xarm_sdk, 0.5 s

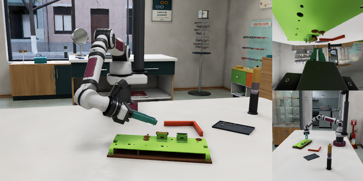R 446 31 92, -14 91 -40, -99 -10 13, 6. Camera 1318 -231 385, -95 22 -20, 23 97 1
arm.set_servo_cartesian([446.2, 30.8, 92.1, 162.5, 65.2, -100.4])
arm.set_gripper_position(65)

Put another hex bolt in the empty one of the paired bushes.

arm.set_servo_cartesian([450.5, 5.9, 64.6, 179.8, 71.1, -88.0])
arm.set_gripper_position(0)
